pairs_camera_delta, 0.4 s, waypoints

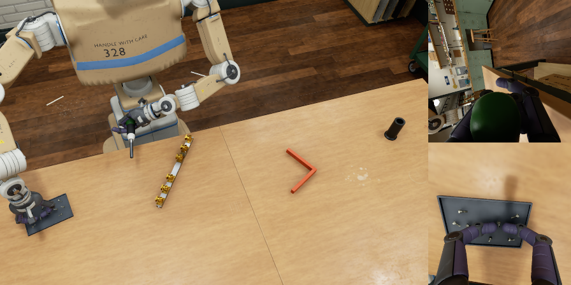R -576 250 1202, -1 59 81, -86 41 -30, 8, tips 0 -13 130, 0 12 131. L -370 -50 1346, -90 36 26, 41 48 77, 0, tips 0 2 140, 0 19 71. Base. Camera 1131, 1 -59 -81

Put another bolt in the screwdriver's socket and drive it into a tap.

R: position x=+0 y=+5 z=+6 rotation rx=+0.0 ry=-0.5 rz=-0.7 grip=+1 thumb thumb_x=+0 thumb_y=+0 thumb_z=+0 index index_x=+0 index_y=+1 index_z=+0 | L: position x=+0 y=+0 z=+0 rotation rx=-0.2 ry=+0.3 rz=-0.2 thumb thumb_x=+0 thumb_y=-6 thumb_z=-2 index index_x=-1 index_y=-30 index_z=-51 | base forward=+0 left=+0 turn_left=+0.0
